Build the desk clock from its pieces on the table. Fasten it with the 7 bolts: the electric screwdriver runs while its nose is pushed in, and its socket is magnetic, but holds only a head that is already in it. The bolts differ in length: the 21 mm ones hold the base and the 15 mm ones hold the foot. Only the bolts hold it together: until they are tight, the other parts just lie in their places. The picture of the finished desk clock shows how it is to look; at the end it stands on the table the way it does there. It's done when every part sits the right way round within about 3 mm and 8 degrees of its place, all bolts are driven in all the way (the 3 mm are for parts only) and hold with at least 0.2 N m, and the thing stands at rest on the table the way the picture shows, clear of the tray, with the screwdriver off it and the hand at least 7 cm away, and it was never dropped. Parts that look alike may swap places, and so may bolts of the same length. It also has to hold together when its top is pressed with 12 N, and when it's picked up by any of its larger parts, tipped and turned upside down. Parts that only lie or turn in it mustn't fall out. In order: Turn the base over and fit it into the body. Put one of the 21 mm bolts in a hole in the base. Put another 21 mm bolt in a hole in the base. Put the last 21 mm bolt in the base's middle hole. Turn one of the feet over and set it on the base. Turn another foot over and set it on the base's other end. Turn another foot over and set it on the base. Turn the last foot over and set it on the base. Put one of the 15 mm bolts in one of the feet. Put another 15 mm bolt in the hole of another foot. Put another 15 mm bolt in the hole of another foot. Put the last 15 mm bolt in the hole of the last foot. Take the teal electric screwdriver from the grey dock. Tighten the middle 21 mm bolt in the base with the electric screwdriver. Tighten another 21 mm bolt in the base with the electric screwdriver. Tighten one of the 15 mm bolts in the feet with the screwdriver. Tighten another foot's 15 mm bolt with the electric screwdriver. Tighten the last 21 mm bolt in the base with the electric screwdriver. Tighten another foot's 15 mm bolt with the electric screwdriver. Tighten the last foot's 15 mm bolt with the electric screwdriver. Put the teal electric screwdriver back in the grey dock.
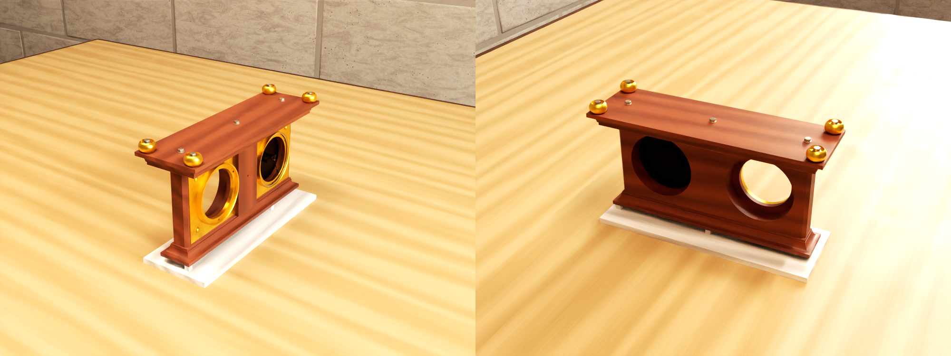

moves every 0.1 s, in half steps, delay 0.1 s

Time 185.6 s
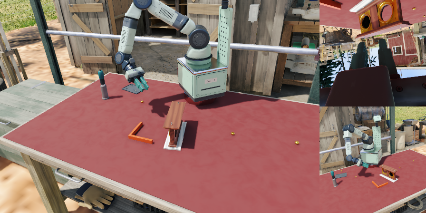C530 R471646552546556430584500555021e476542608

R429500582530560514504
R434500587531560509500
R437500593532560505500
R441500598531562501500
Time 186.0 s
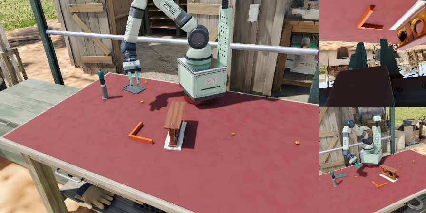C530 R456646570509574433599500513025e486531615

R446500603533562499503
R453500607534562494500
R460500610531560491500
R467506613530560489500
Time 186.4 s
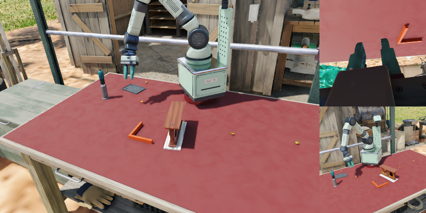C530 R445646592485587454595499468028e493524615

R474514609528558487503
R482528599523552484500
R488546591521546483500
R492566580517540484500
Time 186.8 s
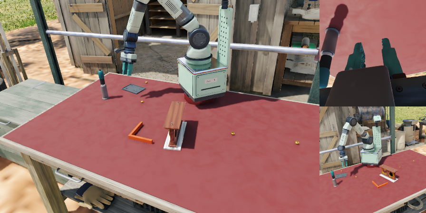C530 R440650614481596478575499433031e493524610

R496582573513536487500
R500590570511534487500
R501590567511532485503
R502582559509530488500
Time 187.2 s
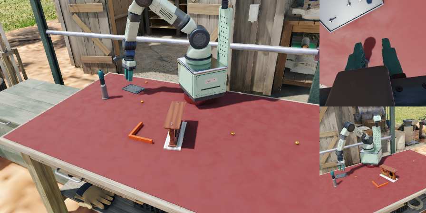C530 R440667630487599491554499416031e481536610

R504576552507526488500
R506562542504520491500
R504546526503512495500
R501530514503506497500
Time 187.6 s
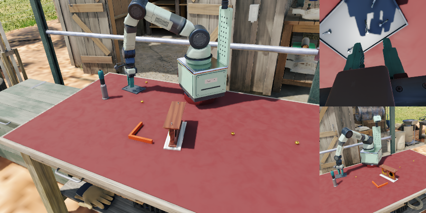C530 R441682640494600497539499408034e470551611

R501516504
R500506500500500500500
hold
hold
